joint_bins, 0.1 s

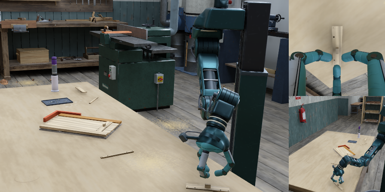R joints -97 51 69 -23 -86 -149, 48 590 47, 1 1 -100, -49 -87 -1, 25, tips 0 -21 137, 18 10 136, -18 10 136. Torso joints 492. Base. Camera 102 1718 593, 14 -96 -26, -99 -15 3

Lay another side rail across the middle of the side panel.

128 125 126 128 133 130 43 128 128 128 128 128 128 128 128 128 128 128 128 128
